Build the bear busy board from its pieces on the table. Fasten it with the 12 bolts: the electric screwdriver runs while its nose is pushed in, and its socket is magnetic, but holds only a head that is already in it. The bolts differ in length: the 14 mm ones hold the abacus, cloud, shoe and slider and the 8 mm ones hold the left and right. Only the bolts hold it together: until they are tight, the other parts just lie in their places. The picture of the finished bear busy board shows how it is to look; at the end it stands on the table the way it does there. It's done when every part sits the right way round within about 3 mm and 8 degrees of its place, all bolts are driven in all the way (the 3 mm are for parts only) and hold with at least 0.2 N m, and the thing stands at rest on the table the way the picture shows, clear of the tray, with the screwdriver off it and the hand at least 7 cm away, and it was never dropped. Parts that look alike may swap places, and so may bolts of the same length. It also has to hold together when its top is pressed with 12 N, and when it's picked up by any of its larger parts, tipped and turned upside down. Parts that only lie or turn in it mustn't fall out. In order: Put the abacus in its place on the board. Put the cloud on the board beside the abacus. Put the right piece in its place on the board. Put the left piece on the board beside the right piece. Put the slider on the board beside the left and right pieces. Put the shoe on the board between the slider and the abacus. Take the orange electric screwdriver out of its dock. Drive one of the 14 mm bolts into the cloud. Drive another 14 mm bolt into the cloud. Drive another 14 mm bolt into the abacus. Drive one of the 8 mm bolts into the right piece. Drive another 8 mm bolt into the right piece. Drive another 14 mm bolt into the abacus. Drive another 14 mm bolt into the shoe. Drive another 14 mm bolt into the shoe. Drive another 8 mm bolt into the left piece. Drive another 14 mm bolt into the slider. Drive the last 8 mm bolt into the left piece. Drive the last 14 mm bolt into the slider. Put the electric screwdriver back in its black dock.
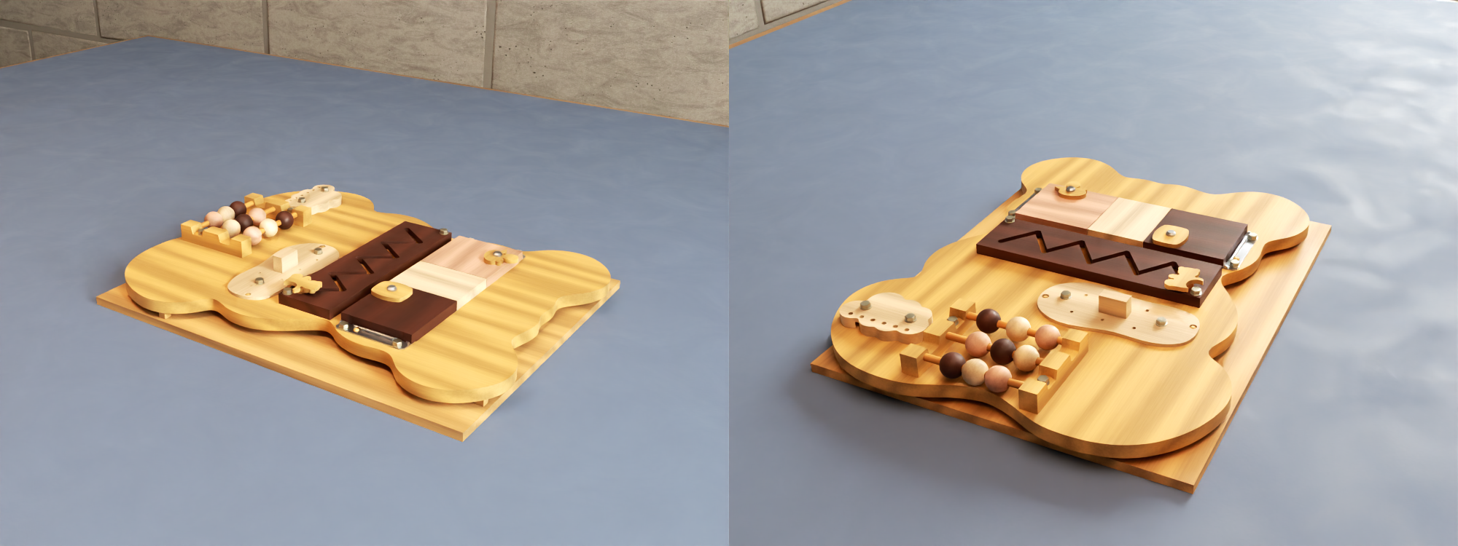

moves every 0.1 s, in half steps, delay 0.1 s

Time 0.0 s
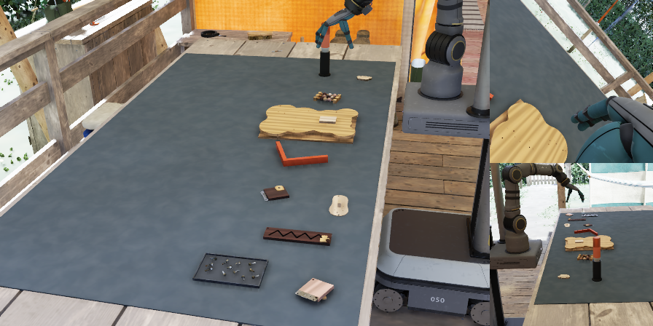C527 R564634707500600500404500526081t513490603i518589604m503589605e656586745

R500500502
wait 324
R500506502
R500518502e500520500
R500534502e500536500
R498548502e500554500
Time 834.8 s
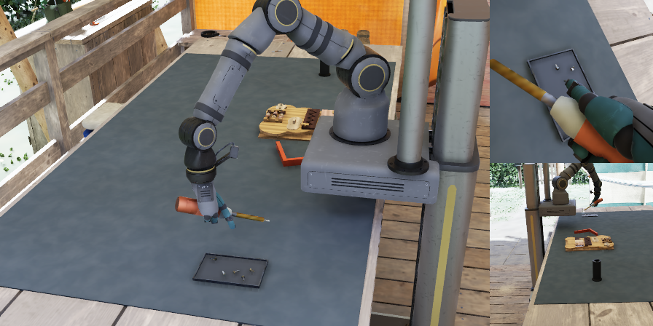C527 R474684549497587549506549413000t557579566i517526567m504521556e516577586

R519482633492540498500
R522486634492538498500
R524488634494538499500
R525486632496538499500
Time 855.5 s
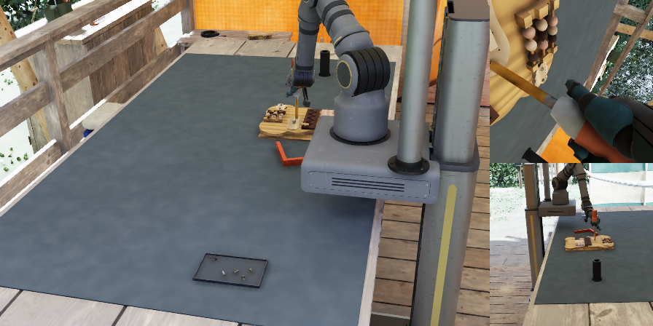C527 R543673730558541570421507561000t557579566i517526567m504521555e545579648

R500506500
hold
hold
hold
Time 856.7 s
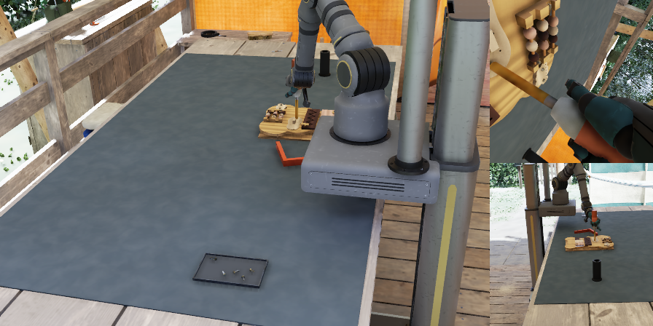C527 R543673730558541570421507562000t557579566i517526567m504521556e545580648

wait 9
R500504500498498498500
R498500500498496498500
R498496500500494498500
R498494500
R500492500
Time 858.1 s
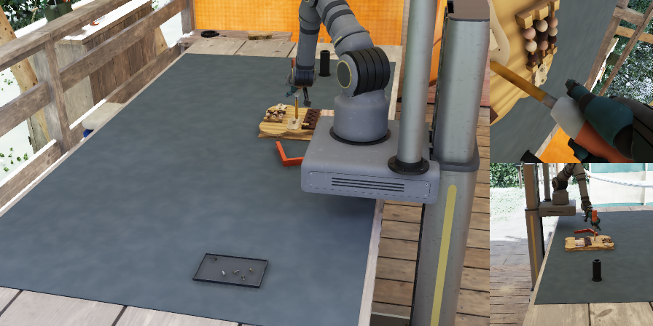C527 R543672730557541571420507560000t557579566i517526567m504521556e546579648

R498490500
R498486500
R498486498
R498488498
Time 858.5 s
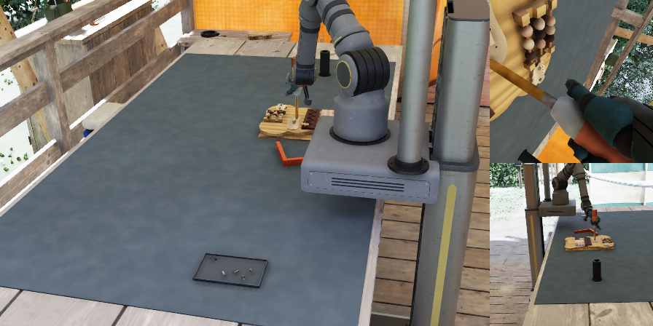C527 R543671730557540572420507559000t557579566i517526567m504521556e546578647

R498490500
R500492500
hold
hold
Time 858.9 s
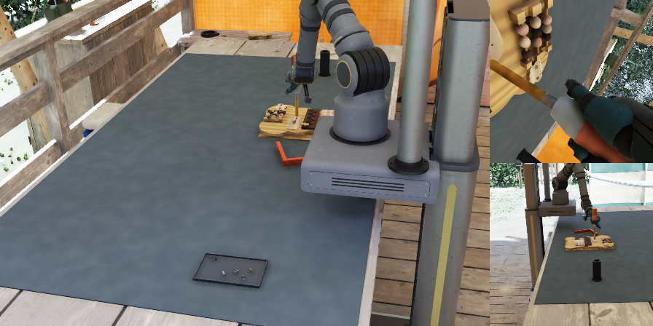C527 R543670730557540572420507559000t557579566i517526567m504521556e546577646

R498498500
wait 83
R501492496500498502500
R500474490499494504500
R502462482500486508500
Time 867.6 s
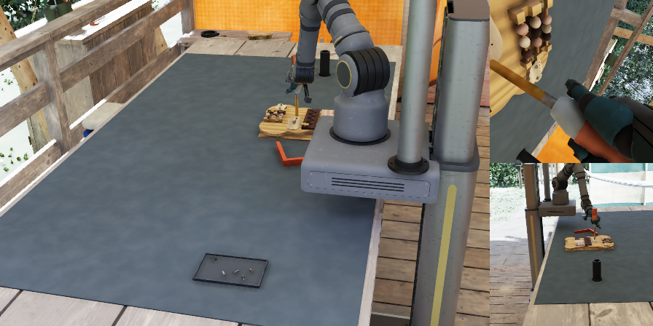C527 R543669730556540572420507559000t557579566i517526567m504521556e546577646

R502464470503476513500
R504476460504468517500
R502482453506462520500
R502484451506460520500
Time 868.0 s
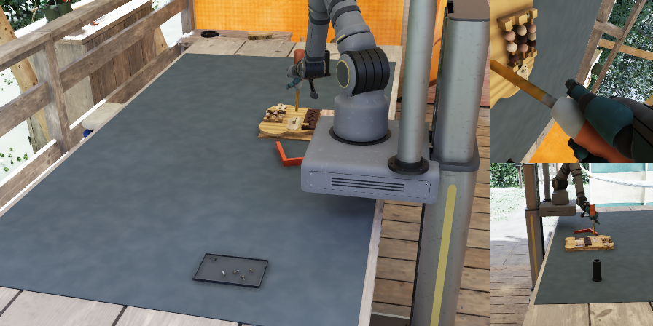C527 R543664725544542579413501548000t557579566i517526567m504521556e552571643

R501482449506458520500
R501482447506458518500
R497484446509458516500
R495488446509458516500
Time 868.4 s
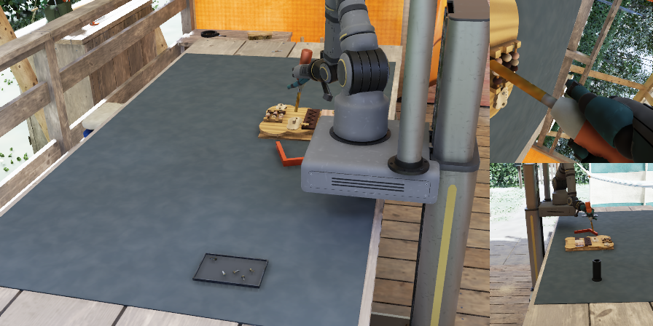C527 R542661717518542589404488525000t557579566i517526567m504521556e559569642

R493494445509456514500
R493498445510456512500
R489500445510456510500
R487502444510456510500
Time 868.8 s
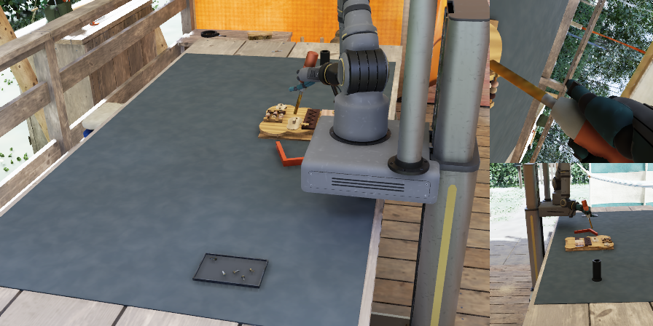C527 R541659707490537593402479498000t557579566i517526567m504521556e564570644

R484500443509454508500
R482500441509454504500
R478502438510454502500e512516513
R477502438510454500500
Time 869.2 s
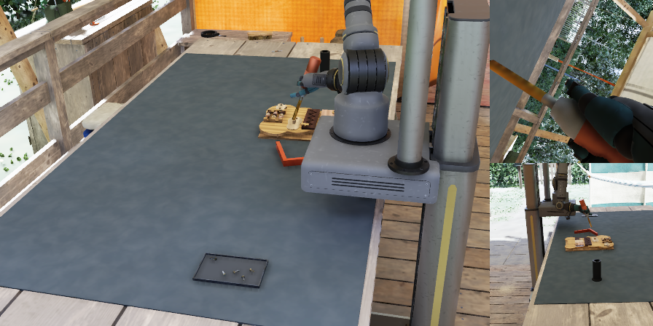C527 R537659697464530588408476470000t557579566i517526567m504521556e566573647

R474500439508454500500
R472498439507454497500
R471498436507454495500
R469500434506454493500
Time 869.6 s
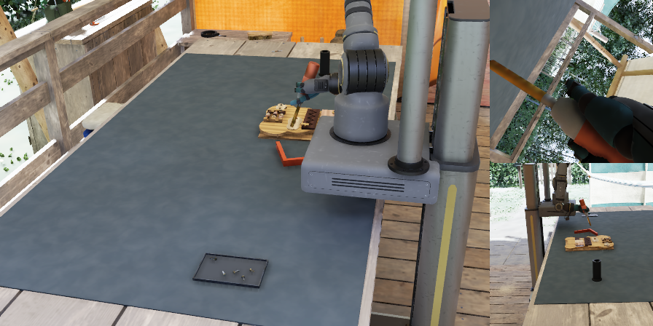C527 R532659685440525576420478444000t557579566i517526567m504521556e567575648

R467500434506454491500
R465502433504454491500
R463502433504456489500
R462502430503456488500
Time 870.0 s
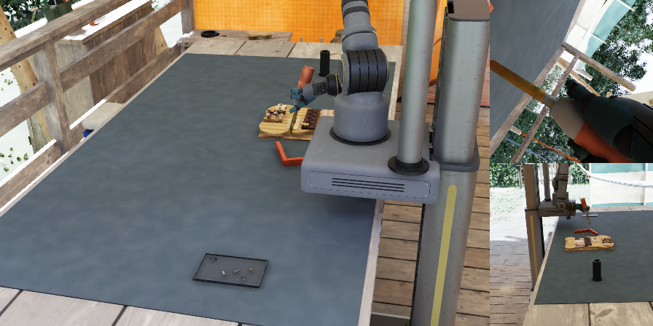C527 R526659673423525558437484424000t557579566i517526567m504521556e564574647

R460502428501456486500
R459502426501454486500
R459502424499454485500
R459502422499456485500
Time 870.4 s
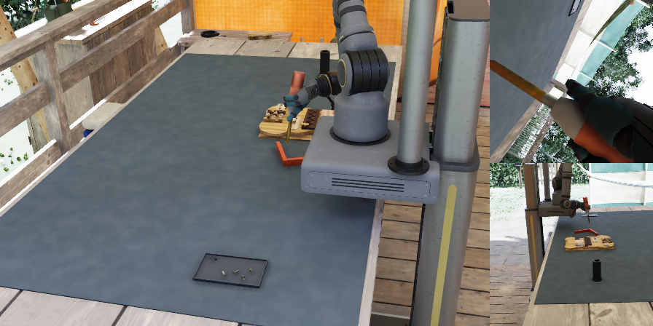C527 R518660659412531536460490409000t557579566i517526567m504521556e559571644

R458504419497456485500
R458504417497456485500
R457504413497456485500
R458504409497456487500
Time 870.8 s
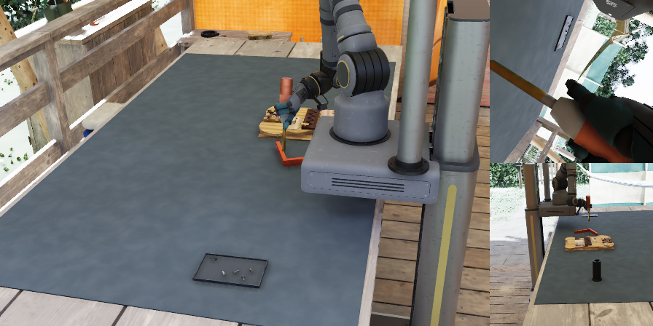C527 R511661644408539510485491401000t557579566i517526567m504521556e552569640

R457504403495456487500
R458504399495456487500
R459504393494458489500
R460502389494458489500
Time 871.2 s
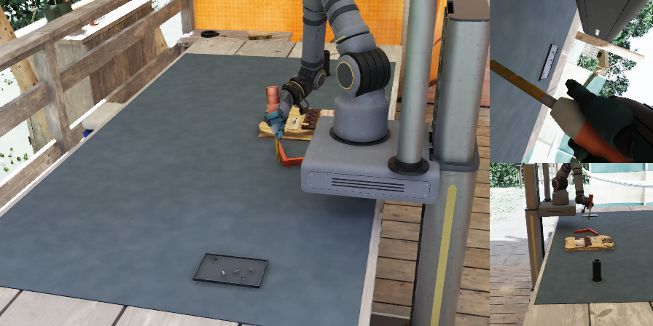C527 R503662626412546484512489401000t557579566i517526567m504521556e546567635

R463502386494458491500
R464500384495460495500
R468500381495464497500
R471498379496466499500
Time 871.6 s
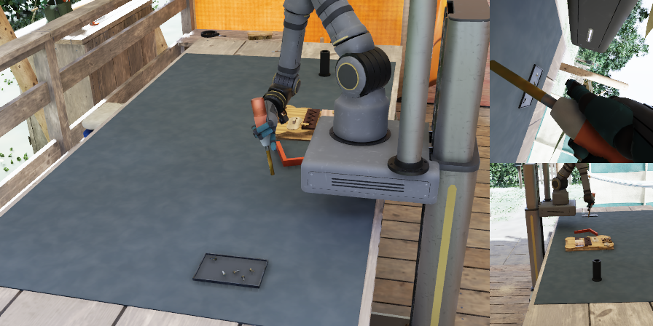C527 R496663604422549461536484408000t557579566i517526567m504521556e538567630

R473498378497468503500
R475498378499472506500
R479498377498474508500
R481500377500476510500
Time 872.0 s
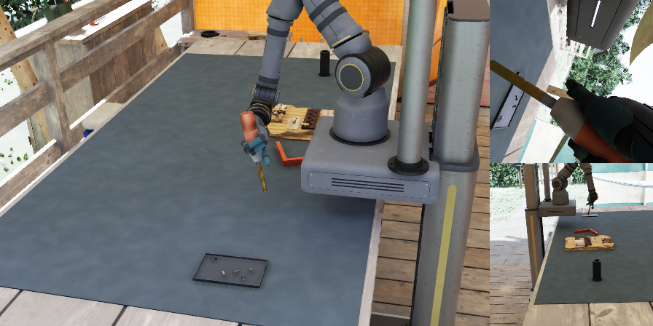C527 R491663581431547445555483418000t557579566i517526567m504521556e531569625

R483504378503478513500
R483510378505480515500
R485516378507480516500
R487520379509482516500
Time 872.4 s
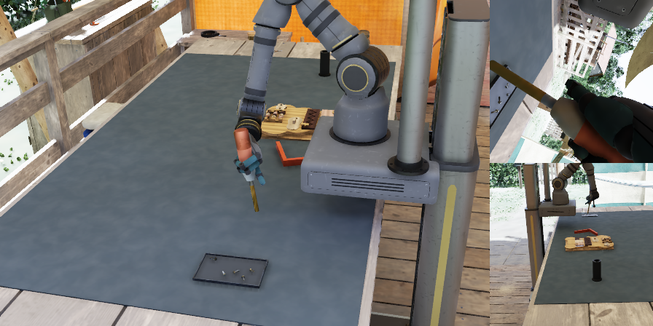C527 R487664558437543435567489427000t557579566i517526567m504521556e524572618

R489520379511482517500
R492520386511484517500
R493522400511488515500
R496520425508492510500
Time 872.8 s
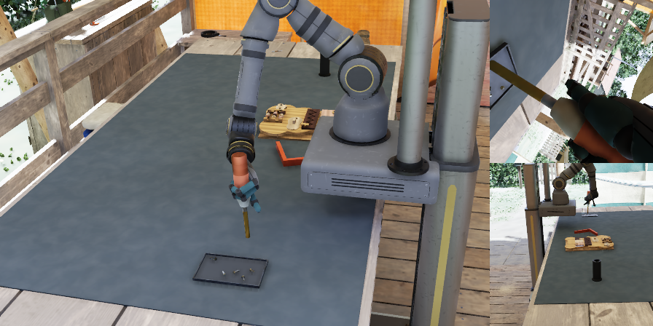C527 R485668535441540430576500435000t557579566i517526567m504521556e516577610

R496512460505496505500
hold
R498500500502500500500
R500498502
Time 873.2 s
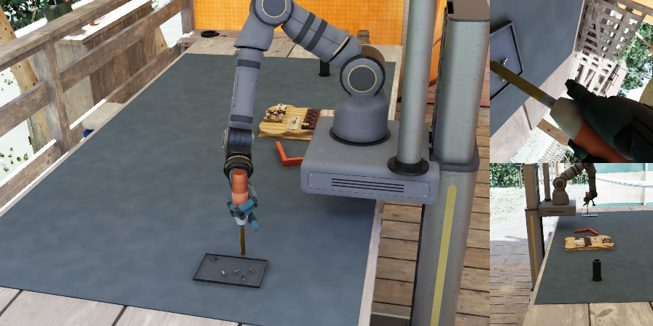C527 R485671525442540429579506438000t557579566i517526567m504521556e512580605

hold
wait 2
R500498502502500498500
hold
hold
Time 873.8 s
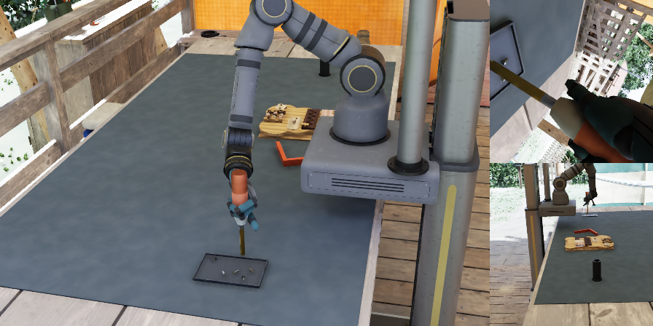C527 R485672525441540430579506438000t557579566i517526567m504521556e512580605

hold
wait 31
R494500489
R483504466
R476508448
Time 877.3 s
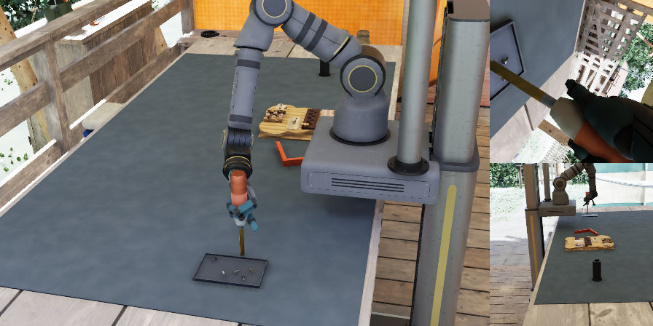C527 R484672524442541430579507439000t557579566i517526567m504521556e512580604

R475510446e478530479
R482510459
R490510481
R499510496
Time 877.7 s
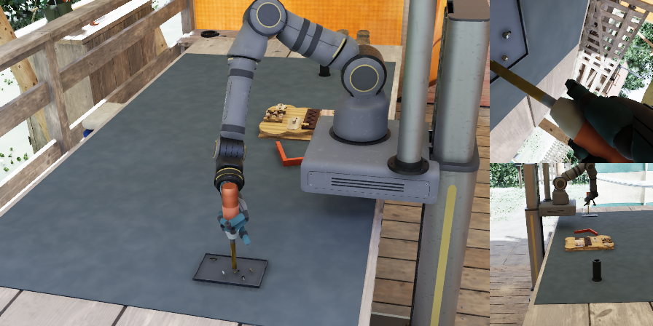C527 R480674515442541430579507439000t557579566i517526567m504521556e509585601

R502508502
R502506502
R500504502
R502502502
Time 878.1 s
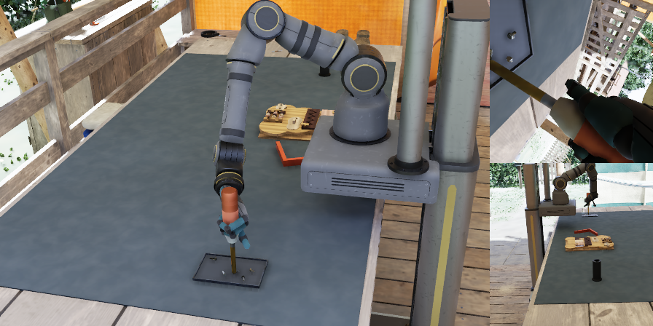C527 R480676514442541430579507439000t557579566i517526567m504521556e507587600

R505502505
R510500508500502500500
R516500512
R519500514500504500500
R523502515
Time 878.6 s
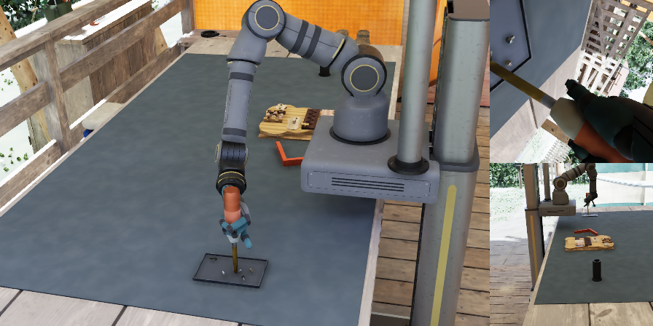C527 R481676515441541430578507438000t557579566i517526567m504521556e508587601

R523502515500504500500
R523500515500504500500
R523500515500504500500
R525500516
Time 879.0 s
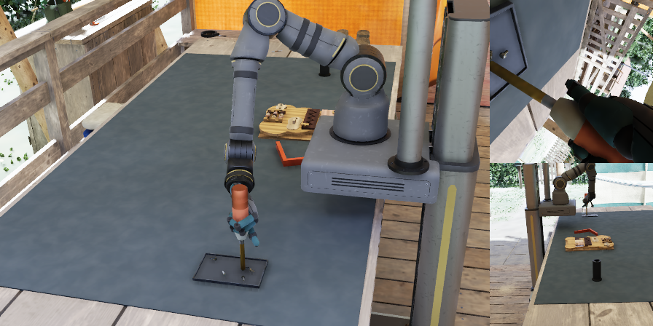C527 R485676518439541432577507436000t557579566i517526567m504521556e509586603

R523500515500504500500
R523500515
R524500513498504500500
R523500515
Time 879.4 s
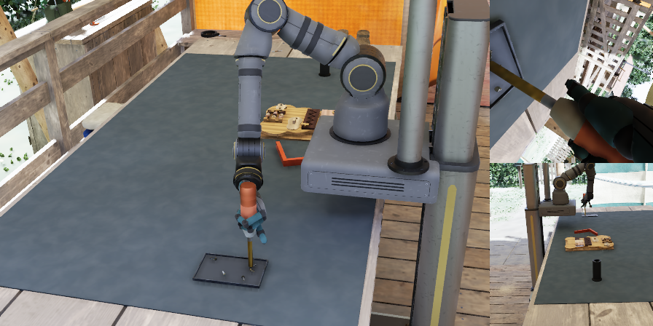C527 R489676520438541433575507434000t557579566i517526567m504521556e510584604

R521500515500504500500
R518500512
R514500509
R510500508
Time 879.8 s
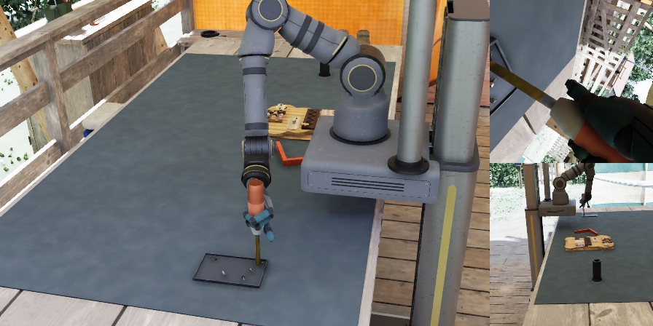C527 R493676522437541434574507433000t557579566i517526567m504521556e510583605

R509500508
R507500506
R505498505
R503496505
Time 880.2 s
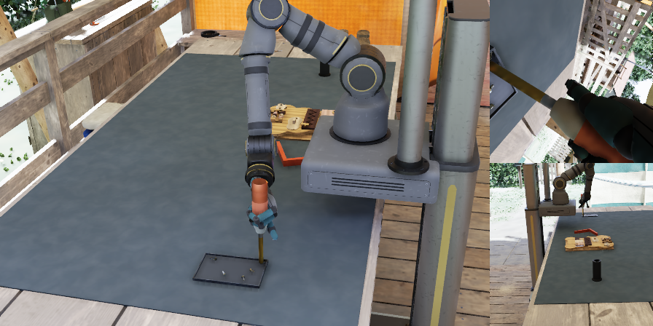C527 R494676523436541435574507433000t557579566i517526567m504521555e511583606

hold
R502496502
hold
hold
hold
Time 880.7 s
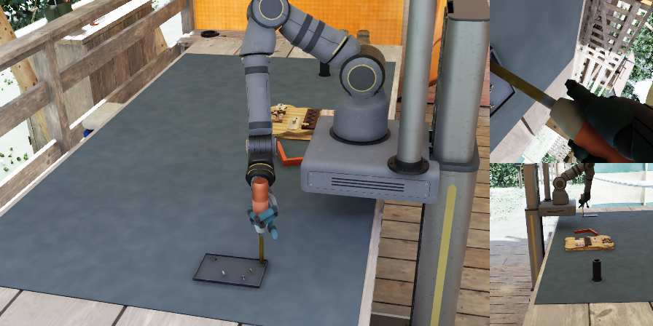C527 R495676523436540434574507433000t557579566i517526567m504521555e511583606

hold
hold
hold
hold
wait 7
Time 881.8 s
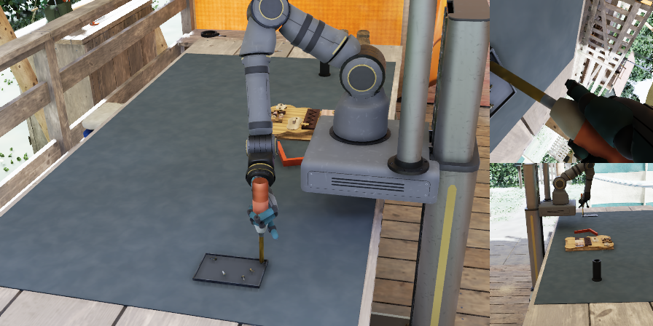C527 R495676523436540434574507433000t557579566i517526567m504521555e511582606

hold
hold
hold
hold
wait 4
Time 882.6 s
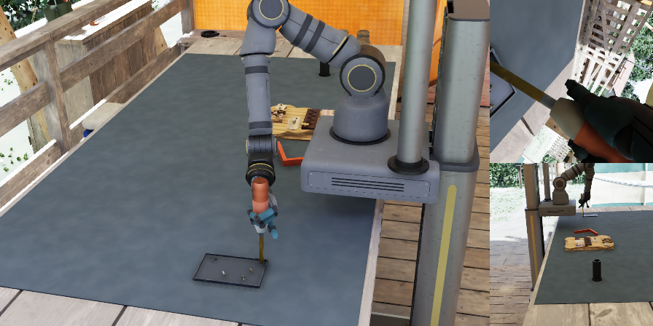C527 R495676523436541434574507433000t557579566i517526567m504521555e511582606

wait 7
R498494500
R496488499
R495484495504502499500
R494482491509506498500
R494486482517512496500
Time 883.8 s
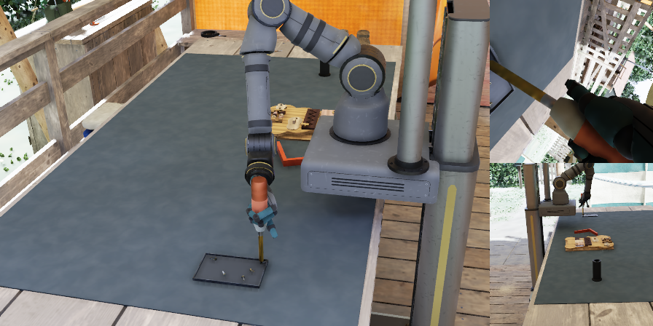C527 R494674523436541435574508433000t557579566i517526567m504521556e512581606

R493494476526518493500
R489504473534522493500
R488508471537524491500
R485512474539524492500
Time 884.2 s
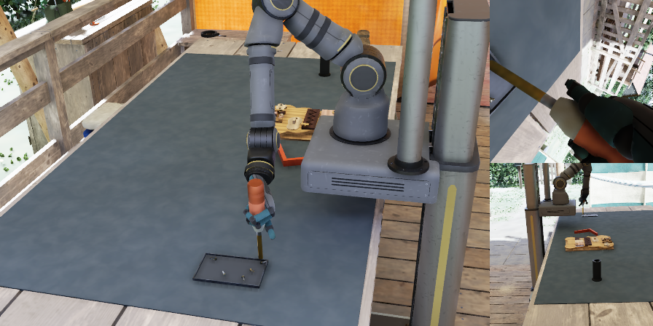C527 R492674519432551448567515428000t557579566i517526567m504521556e515576599

R485514476539526490500
R483514476537526490500
R482516478535528487500
R479518481535528487500
